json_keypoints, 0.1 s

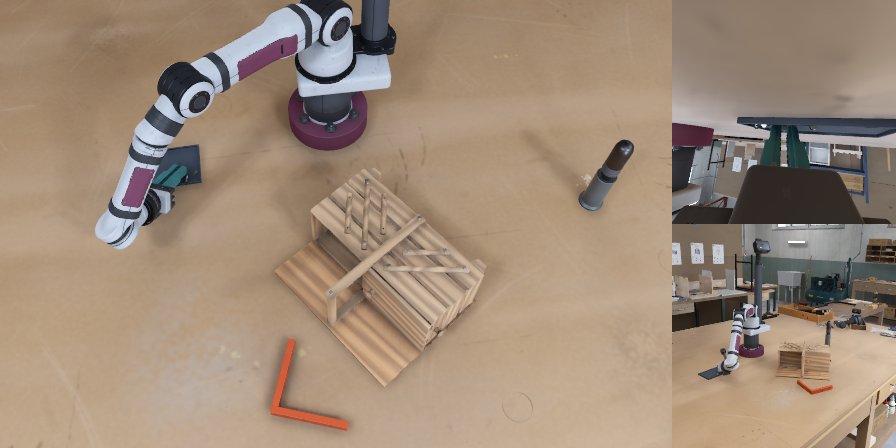R 105 -326 16, -80 32 -50, -37 -93 0, 6. Camera 879 -82 1090, -49 5 -87, 13 99 -1
{"arm": {"points": [201.5, -364.0, 76.7, 110.0, -313.6, 16.4, 100.3, -337.9, 16.4]}}

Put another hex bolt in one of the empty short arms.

{"arm": {"points": [201.4, -364.1, 80.5, 109.4, -314.9, 19.9, 100.8, -336.6, 19.9]}}
